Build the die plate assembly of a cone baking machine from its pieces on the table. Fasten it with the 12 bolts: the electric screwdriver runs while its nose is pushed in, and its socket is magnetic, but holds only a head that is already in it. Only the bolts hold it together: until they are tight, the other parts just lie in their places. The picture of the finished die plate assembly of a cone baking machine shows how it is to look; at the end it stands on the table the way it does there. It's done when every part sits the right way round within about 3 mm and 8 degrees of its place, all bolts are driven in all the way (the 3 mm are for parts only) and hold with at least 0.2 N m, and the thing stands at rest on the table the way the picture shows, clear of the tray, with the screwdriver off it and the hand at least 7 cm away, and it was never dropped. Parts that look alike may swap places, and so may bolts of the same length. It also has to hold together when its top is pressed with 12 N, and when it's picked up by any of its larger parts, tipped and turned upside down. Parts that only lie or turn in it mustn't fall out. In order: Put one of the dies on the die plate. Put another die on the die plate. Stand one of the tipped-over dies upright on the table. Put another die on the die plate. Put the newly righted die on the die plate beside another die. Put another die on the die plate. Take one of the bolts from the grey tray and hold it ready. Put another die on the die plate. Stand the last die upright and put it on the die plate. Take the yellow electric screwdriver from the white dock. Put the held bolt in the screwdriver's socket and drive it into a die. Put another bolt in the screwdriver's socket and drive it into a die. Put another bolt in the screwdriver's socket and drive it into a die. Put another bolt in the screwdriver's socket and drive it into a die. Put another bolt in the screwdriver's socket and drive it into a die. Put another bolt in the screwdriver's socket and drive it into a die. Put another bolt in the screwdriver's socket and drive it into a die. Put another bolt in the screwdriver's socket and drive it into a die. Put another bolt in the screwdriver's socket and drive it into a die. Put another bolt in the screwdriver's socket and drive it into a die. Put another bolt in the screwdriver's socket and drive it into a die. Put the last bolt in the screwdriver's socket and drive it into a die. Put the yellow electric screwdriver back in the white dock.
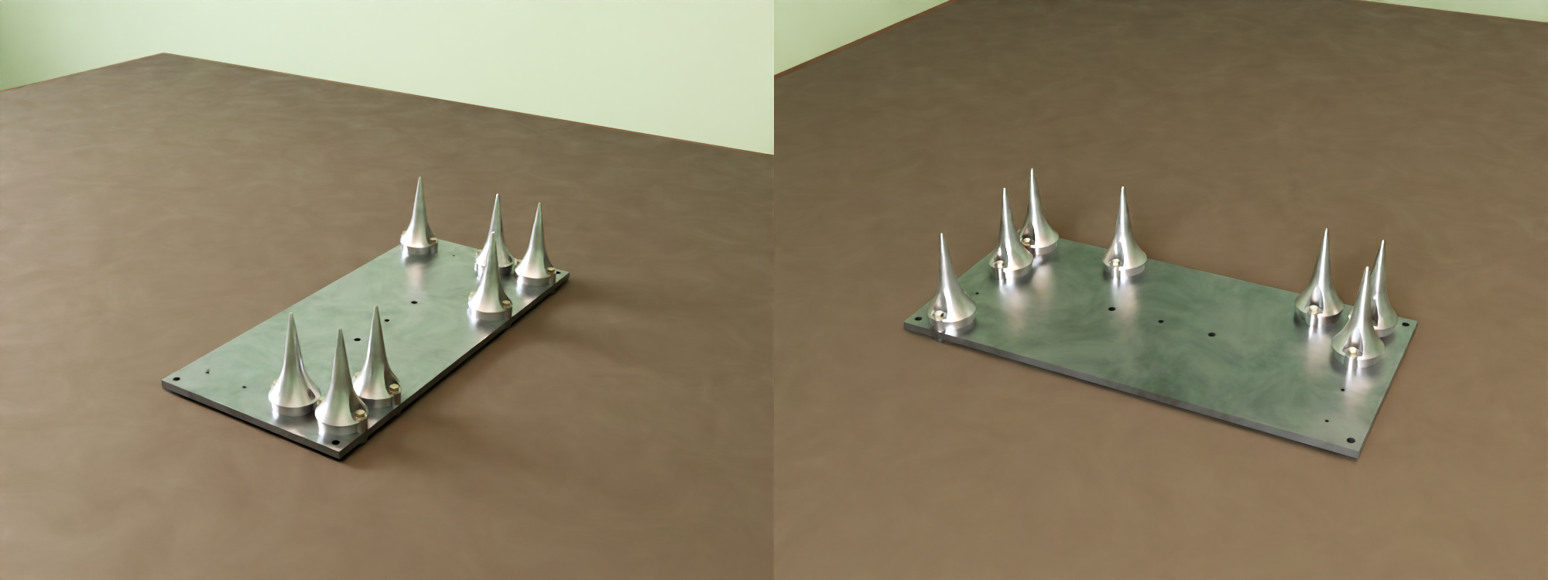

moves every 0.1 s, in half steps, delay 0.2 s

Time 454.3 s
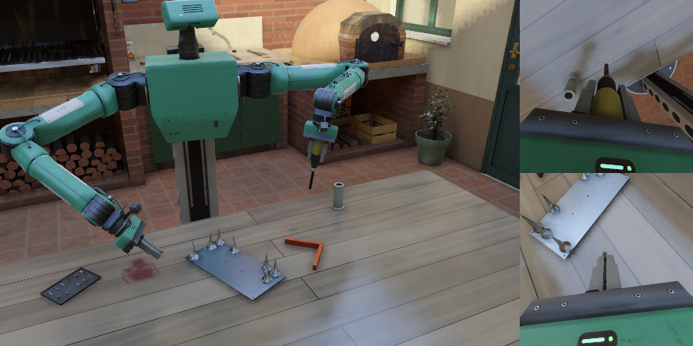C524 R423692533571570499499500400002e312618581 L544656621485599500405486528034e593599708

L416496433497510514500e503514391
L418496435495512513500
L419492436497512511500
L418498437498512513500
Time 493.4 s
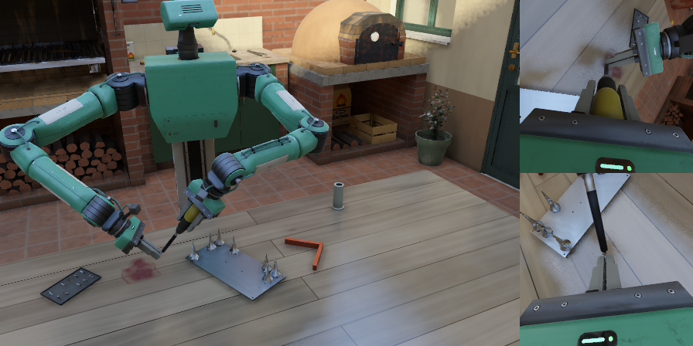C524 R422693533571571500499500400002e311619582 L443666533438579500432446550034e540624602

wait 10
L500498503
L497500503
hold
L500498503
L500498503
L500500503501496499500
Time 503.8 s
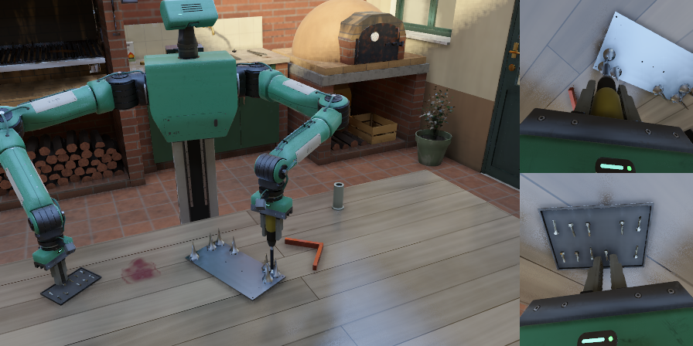C524 R346713530500600500460500408012e298607593 L506678533500600500413500550034e558607610

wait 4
R501498501 L503498503
R499500501 L504500504
R499504501 L504502504
R499504501 L503500503
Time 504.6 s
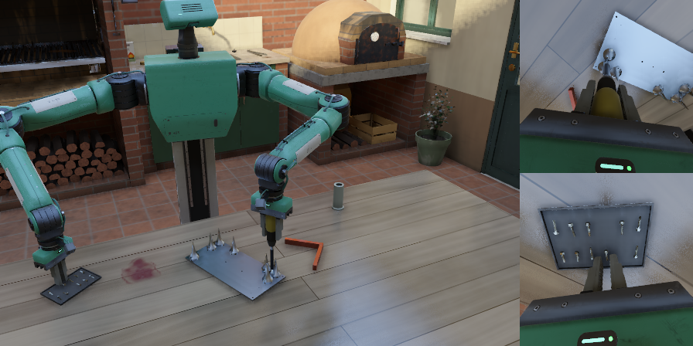C524 R346713530500600500460500408012e298607593 L506678533500600500413500550034e558607610

R500504503
R500504503 L503498503
R500504503 L503500503
R500504503 L501502501
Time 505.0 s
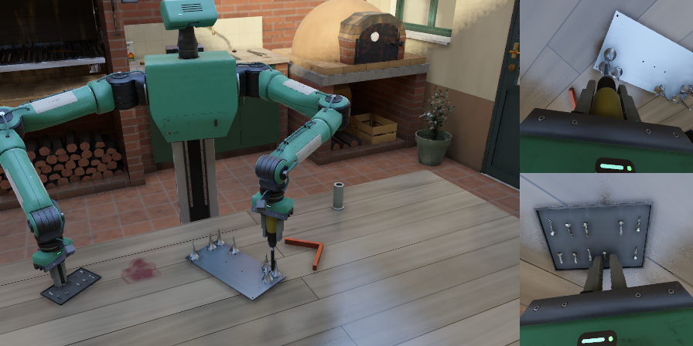C524 R346714530500600500460500408012e298608592 L506679534500600500413500550034e558607610

L501502501
L500502503
hold
hold
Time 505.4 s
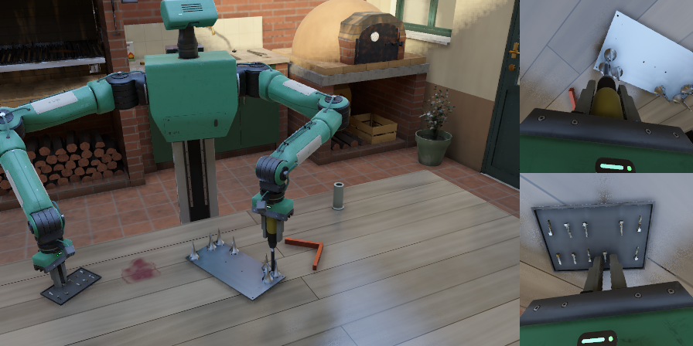C524 R345715530500600500460500408012e298608592 L507679533500600500413500550034e558608610

L501504501
hold
hold
L500502503
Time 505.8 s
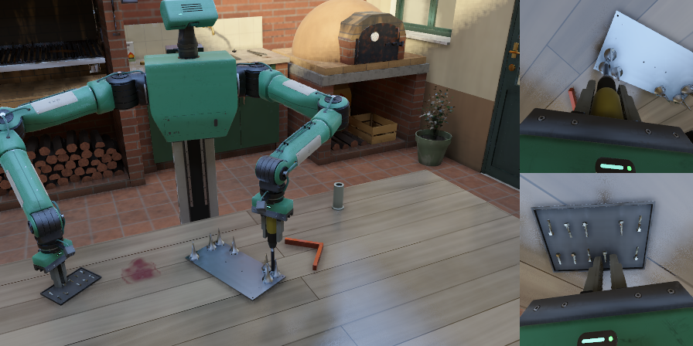C524 R345715530500600500460500408012e298608592 L507679533500600500413500550034e558608610

hold
hold
hold
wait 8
R503502503500500500488
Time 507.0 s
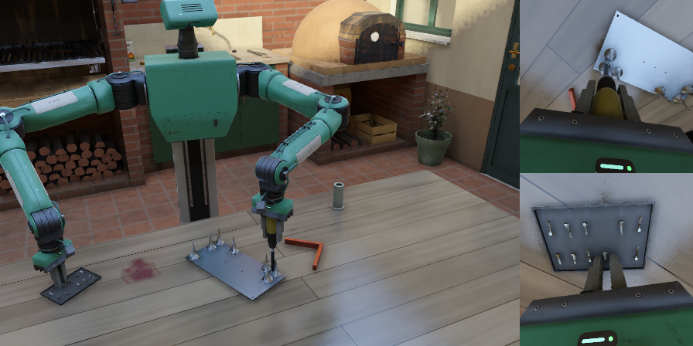C524 R345715530500600500460500408012e298608592 L506679533500600500413500550034e558608610

L501494501
L500488503
R501500504 L500490503
hold
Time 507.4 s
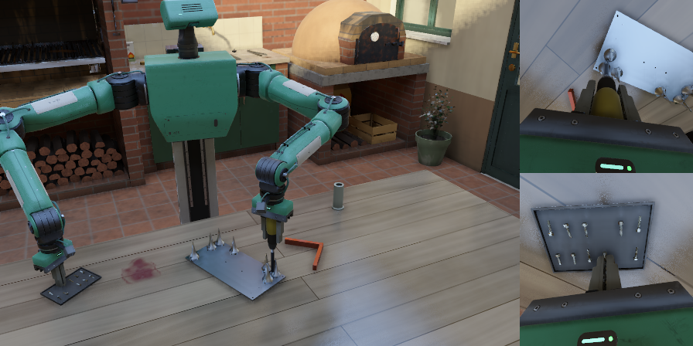C524 R345715530500600500460500409001e298608592 L506680533500600500413500550034e558608610

L501498501
L501500501
L503502503
hold
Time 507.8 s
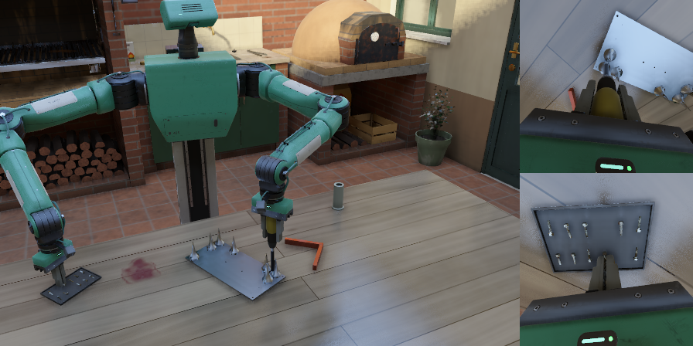C524 R346715530500600500460500408002e298608592 L506679533500600500413500550034e558608610

hold
L500498503499500499500
hold
hold
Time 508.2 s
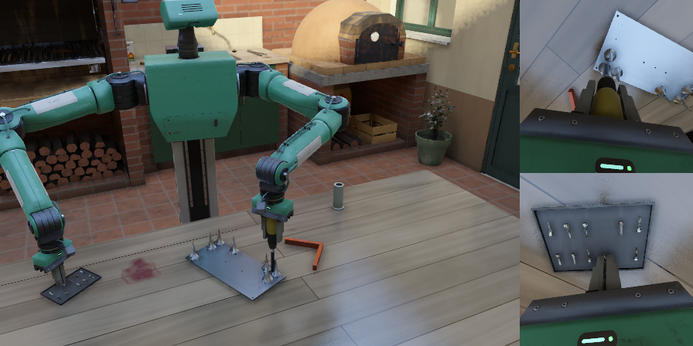C524 R346715530500600500460500408002e298608592 L506680533499600500413500550034e558608610

hold
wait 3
R506484503 L501500501
R513462505 L501504501
R535454506499496493500 L501508501
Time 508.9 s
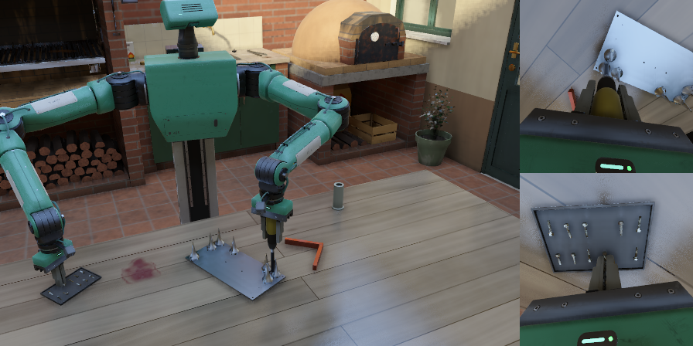C524 R346715530500600500460500408002e298608592 L506680533500600500413500550034e558608610

R565460508498490480500 L503508503
R589470508498486472500 L503508503
R605476504497484467500e513504485 L503510503
R613476504496482466500 L503512503
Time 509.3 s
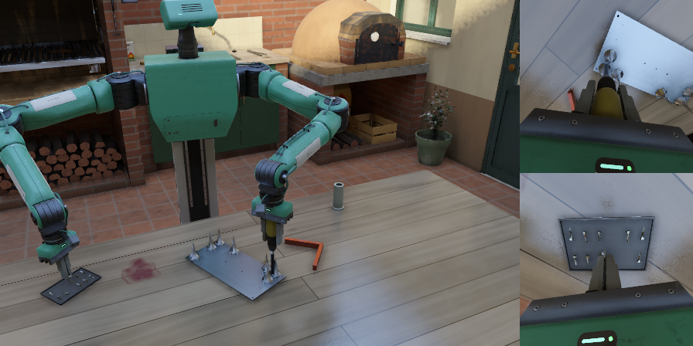C524 R353707531507600500463502407002e297607594 L506681533500600500413500550034e558609610

R614474506496482466500 L503512503
R616474507496484466500
R616474504493486466500e526516476 L500510503
R615474503490486466500
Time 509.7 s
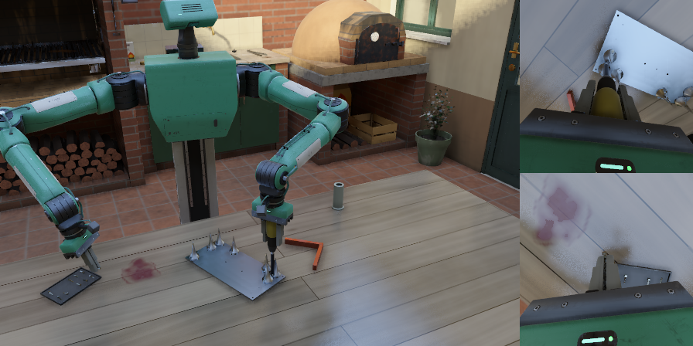C524 R377702531531595499477507403002e300608590 L506683533499600500413500550034e558610610

R613474502491486467500 L501508501
R610476504491486467500
R606476506490488468500
R586480508493490474500
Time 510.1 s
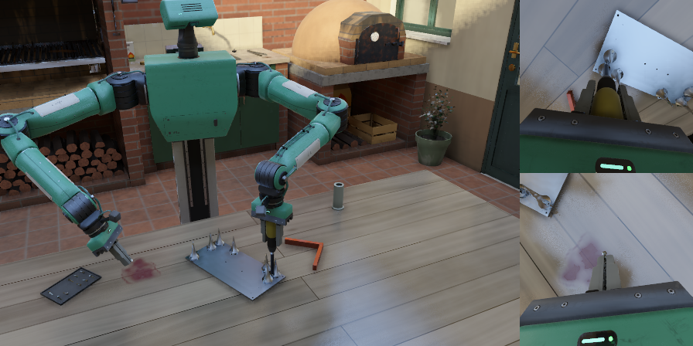C524 R402697532554584499489505401002e306612585 L506683533500600500413500550034e557610610

R563484510494492481500
R537490507495496488500
R514496503
hold
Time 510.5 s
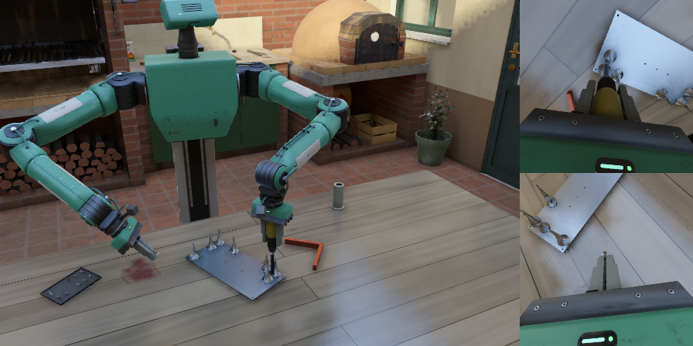C524 R421693533569572499498501400002e311619582 L506683533500600500413500550034e557610610

hold
hold
R501498501
hold
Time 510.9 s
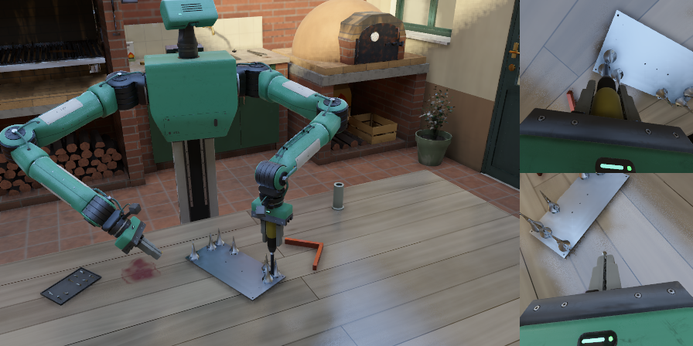C524 R422693533571571499499500400002e312620582 L506683533500600500413500550034e557610610

hold
L503508503
hold
hold
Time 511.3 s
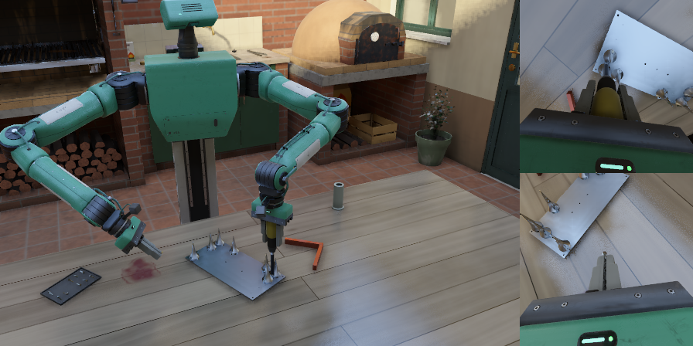C524 R423693533571571499499500400002e312619582 L506683533500600500413500550034e557610610

hold
L503508503
hold
L503508503
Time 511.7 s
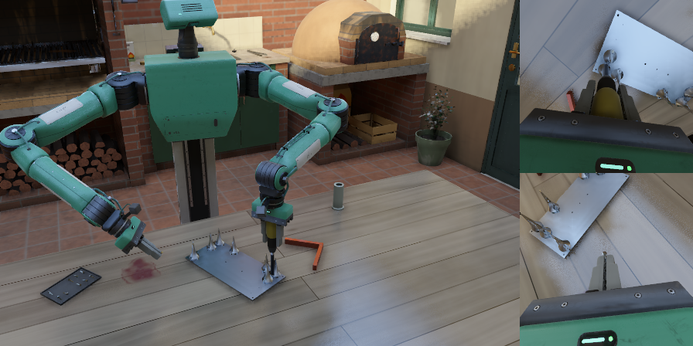C524 R423693533571571499499500400002e312619582 L506683533500600500413500550034e557610610

L501508501
hold
L501508501
hold
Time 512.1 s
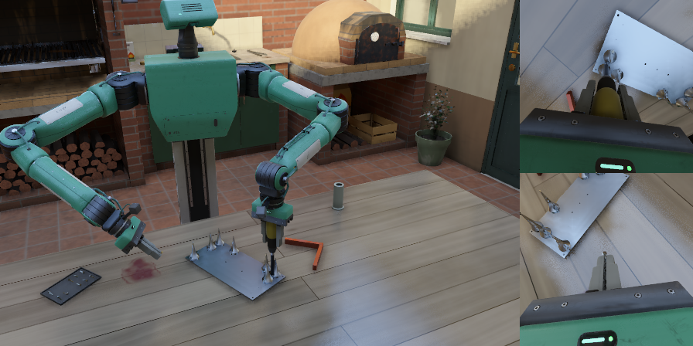C524 R423693533571571499499500400002e312619582 L506683533500600500413500550034e557610610

hold
hold
hold
hold
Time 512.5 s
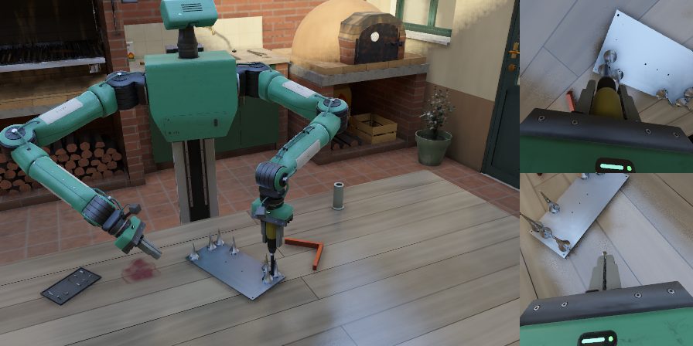C524 R423693533571571499499500400002e312619582 L506684533500600500413500550034e557610610

hold
L504508502
hold
hold
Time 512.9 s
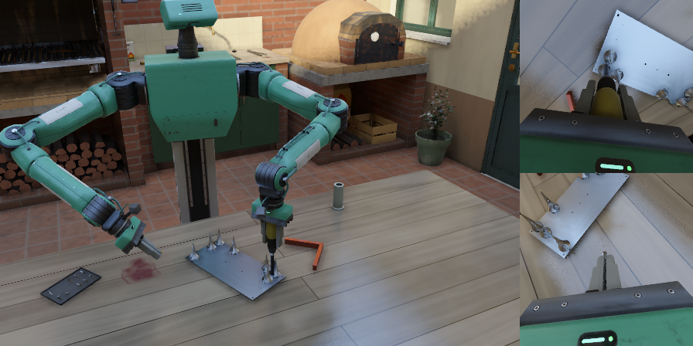C524 R423693533571571499499500400002e312619582 L506684533500600500413500550034e557610610

L501508501
hold
hold
hold
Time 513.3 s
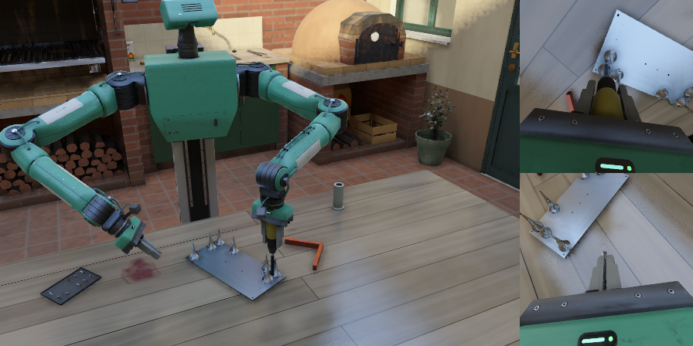C524 R423693533571571499499500400002e312619582 L506684533500600500413499550034e557611610

hold
hold
L503508503
hold
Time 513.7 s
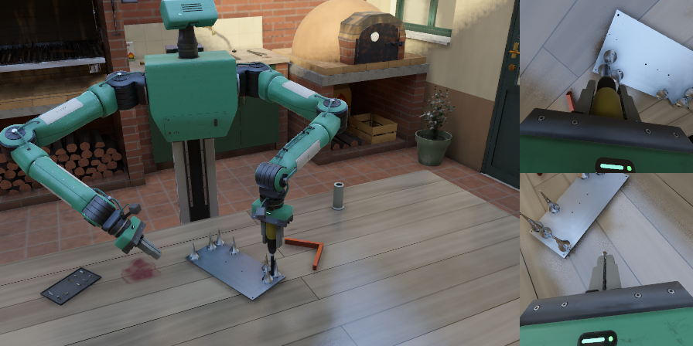C524 R423693533571571499499500400002e312619582 L506684533500600500413500550034e557611610

hold
hold
L503508503
hold
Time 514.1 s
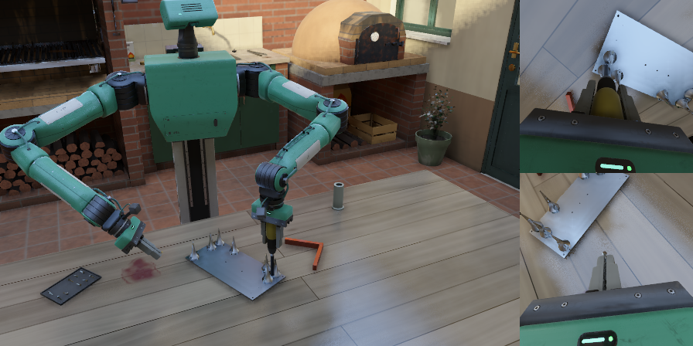C524 R422693533571571499499500400002e312619582 L506684533499600500413500550034e557611610

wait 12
L503506503
L503488503
L501464504
L493436504e502466496
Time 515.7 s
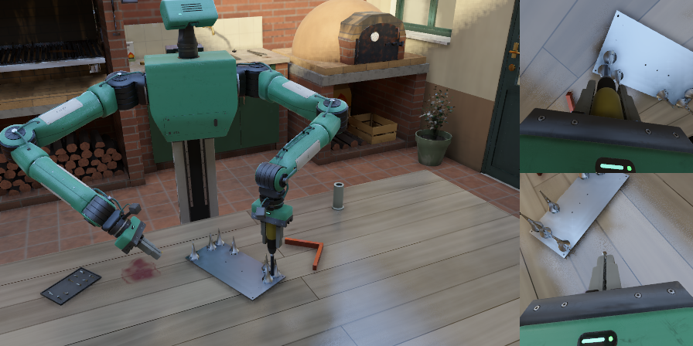C524 R422693533571571499499500400002e312619582 L506684533500600500413500550034e557611610

Re504498496 L479414503499502501500
R498496504 L449424509499506514500
L417448514499510528500
L402476517497512535500
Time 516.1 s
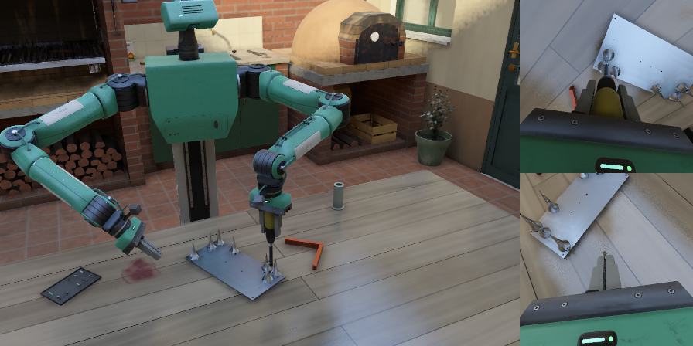C524 R423693533571571499499500400002e311619582 L504672533500600499414500550034e558604610

L397482516497512535500
L396486517497512535500
L395486516497512535500
L395484516494512535500e479536489
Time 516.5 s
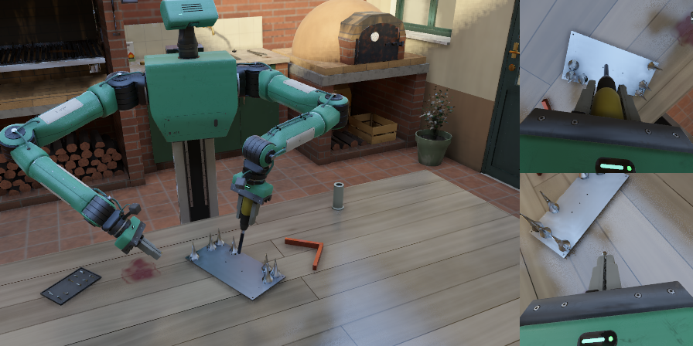C524 R423693533571571499499500400002e311619582 L484665536476597499420481557034e557607609

L395482516493510537500
L402484517493510534500
L410488515493510531500e473540492
L432502511496506520500
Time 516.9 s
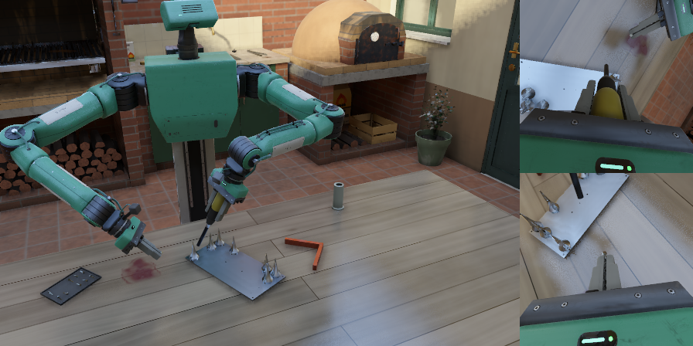C524 R422693533571571499499500400002e311619582 L460662540452588499433463565034e552615607

L460514507500502508500
L481512504
hold
hold
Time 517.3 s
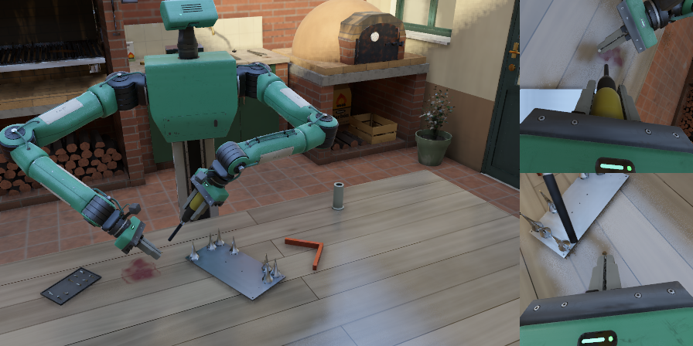C524 R422693533571571499499500400002e311619582 L445663542439579500442456569034e547622605

hold
hold
hold
hold
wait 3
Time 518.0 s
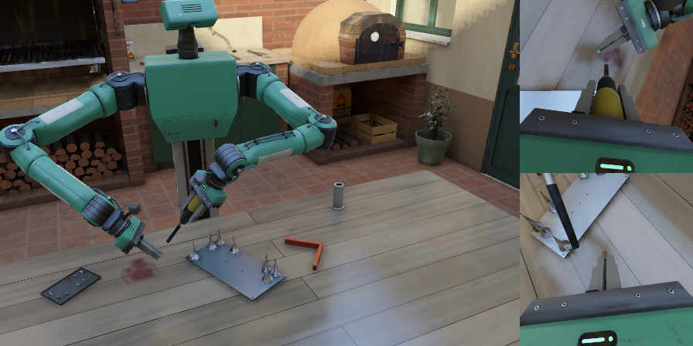C524 R422693533571571499499500400002e311619582 L444663542439579500442456569034e547622605

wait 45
L501498499
L501500483499500501500
L498502469
L497504465499500501500
L497504467
L496504481
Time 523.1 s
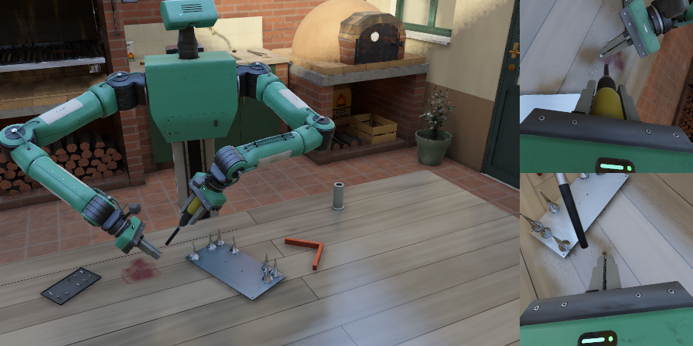C524 R422693533571571499499500400002e311619582 L444664537439579500443455569034e543623603

L496502493
hold
hold
hold
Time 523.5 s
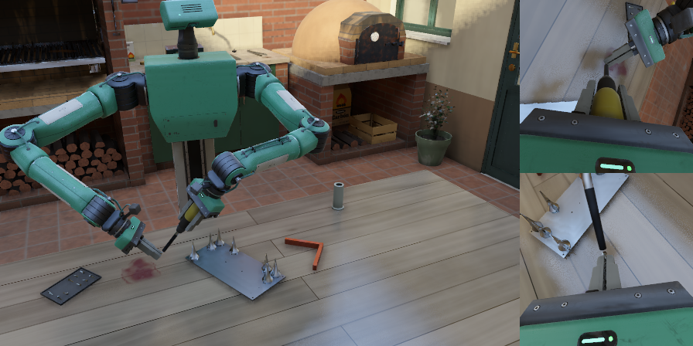C524 R422693533571571499499500400002e311619582 L443666533438579500443456569034e540624602

L503498503499502501500
hold
L501496501500500500500
hold
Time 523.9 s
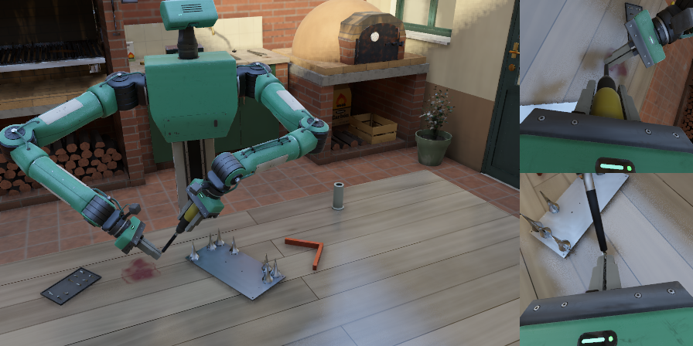C524 R422693533571571499499500400002e311619582 L443666533438579500444456570034e540624602

L501496504
hold
hold
hold
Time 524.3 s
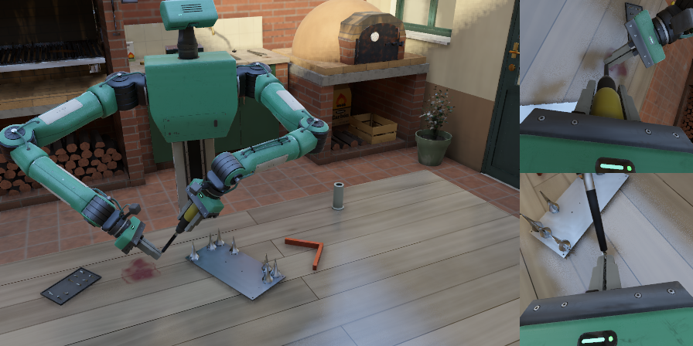C524 R422693533571571499499500400002e311619582 L443666533438579500443456570034e540624602

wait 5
L500498503
L497500503
L498502504e494498497
L498502504
hold
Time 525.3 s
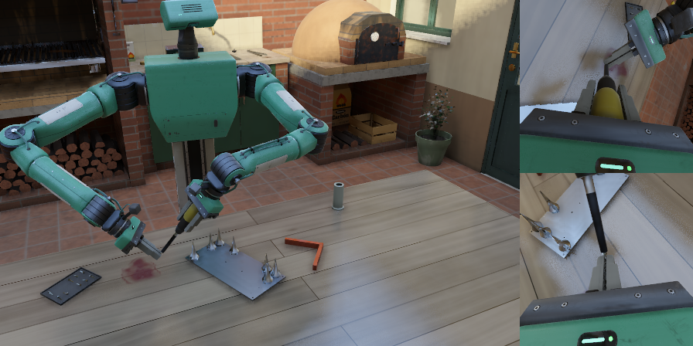C524 R422693533571571499499500400002e311619582 L442666533438579500443456570034e540624602

L500500503500498500500
L500498503506494500500
L500498503506492500500
L503498503494506500500
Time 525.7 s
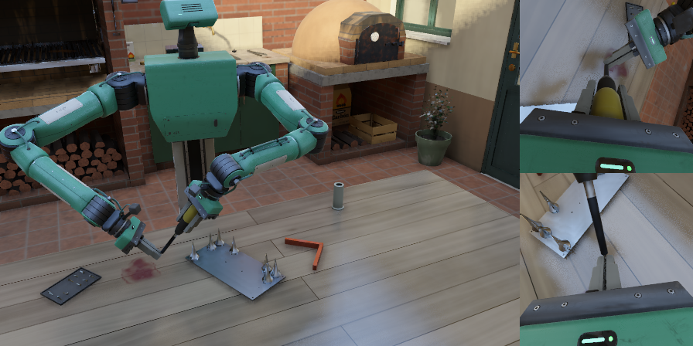C524 R422693533571571499499500400002e312619582 L442667533438579500443455569034e540624602

L503498503486518499500
L503496503494508500500
L503494503506494500500
hold
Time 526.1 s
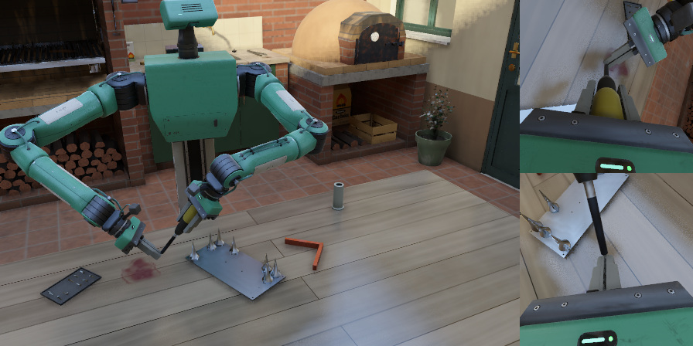C524 R422693533571571499499500400001e312619582 L442667533438579500446458573034e539624602

R500496503
hold
hold
hold
hold
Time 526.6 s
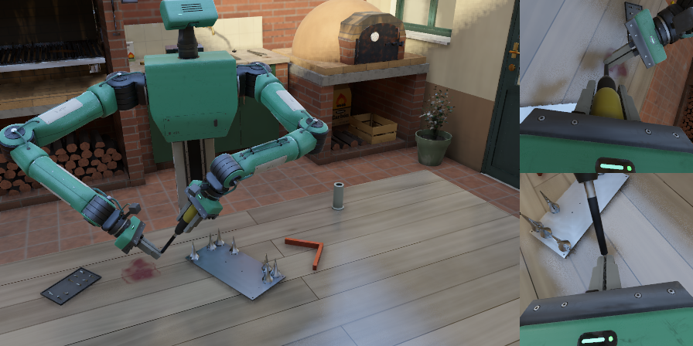C524 R422693533571571499499500400002e311619582 L442667533438578500444456570034e539624602

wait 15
R501500501500500500514
R501500501500500500512
hold
hold
hold
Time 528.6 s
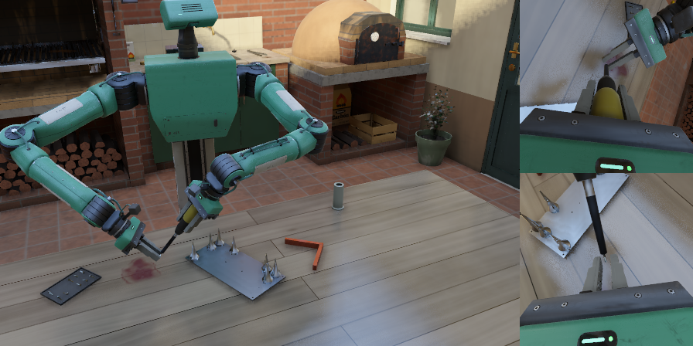C524 R422693533571571499499500400014e312619582 L442667533438579500444456570034e539624602

hold
R500496503
R497494503 L503494503
R493490504 L510488502
R491488502 L525478504
R487488501 L544474506500498497500
R472488502 L565480505499500487500e531470510
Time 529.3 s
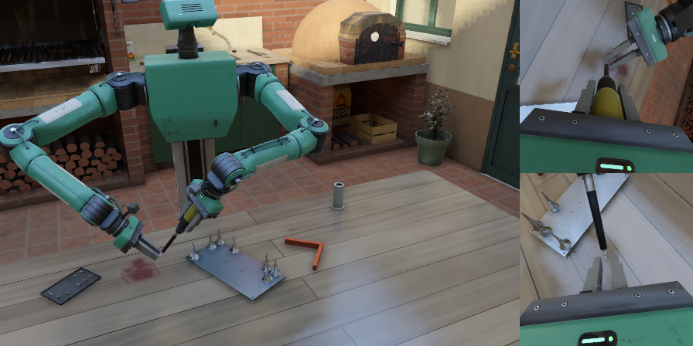C524 R421692533571571499499500400014e310618583 L444665533438579500444456570034e541623602

R457490501496494501500 L583490507499500479500
R456498503484476506500 L591496513500500473500
R460506504473460512500 L598500515501500469500e535462514
R463510504467452514500 L606500514501500469500
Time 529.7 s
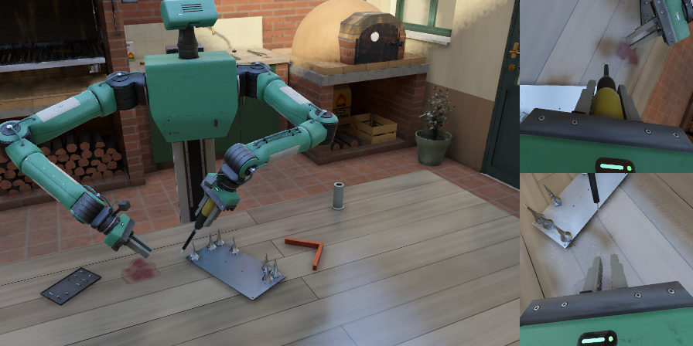C524 R414690533570571500503497400014e307617586 L458663533448585499438463570034e547618604

R462510506465448516500 L610500516500500470500
R459508505465446516500e500488497 L611502517500500470500e535466523
R453510505464446517503 L610504518501500469500
R450512502464446517500 L607504515500500467500
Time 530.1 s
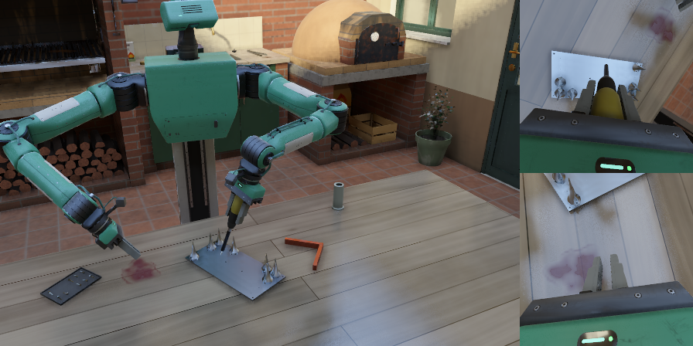C524 R405693533561579506540475412014e305617587 L481664536469595499432478569034e556611609

R449514501465446516495 L601508515500500467500
R449514501465448516500 L590516512500500473500e516484515
R449512501465448516500 L570526508501500480500
R449512501465446516500 L539542504500500489500
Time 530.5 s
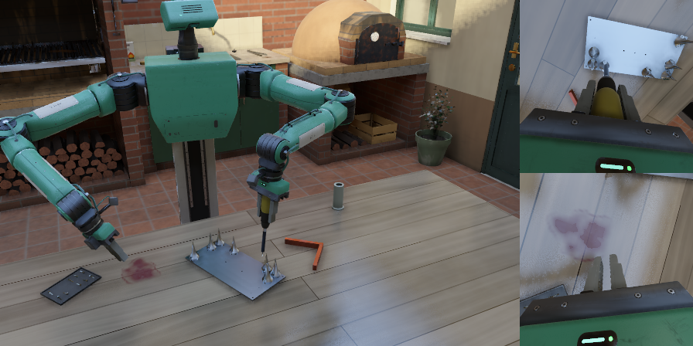C524 R394696533548588506575463445012e303615589 L504666539492600499428495569034e563605614

R450514502471444516500 L513552502
R449514504478440515500 L500540500
R449514504485438514500 L499524501
R449512504487436515500 L500510503
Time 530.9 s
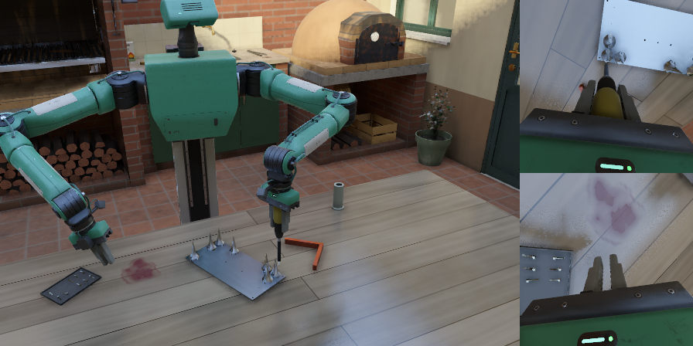C524 R383699533536593502593465490012e300613592 L512676539499600499428500569034e565606616

R449510504488436517500
R450510502488438517500
R452510504487438515500
R453512502487436515500
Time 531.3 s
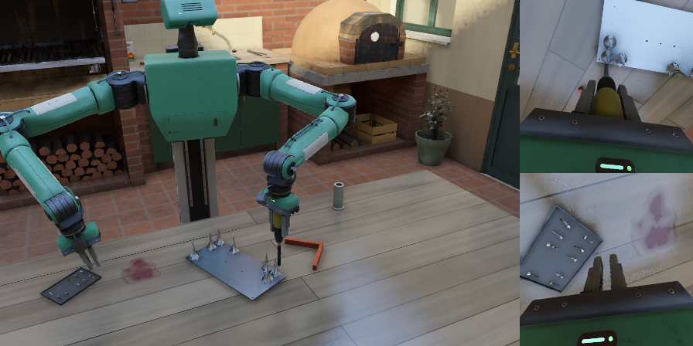C524 R371702534522597507589477538012e299612592 L511678539499600499428500569034e564608616

R455512501488436517500
R460508498488438517500
R465508500488444514500
R462516500491460511500 L500496503
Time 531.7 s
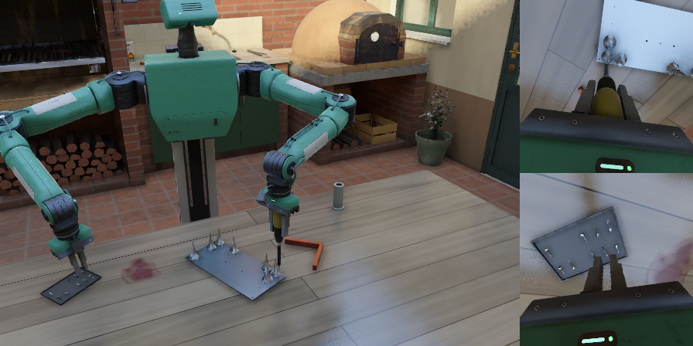C524 R361705534508600505562491578012e298612593 L511678539499600499428500569034e564608616

R465522500495476507500
R482528501
R496526501
R503514500e509502489
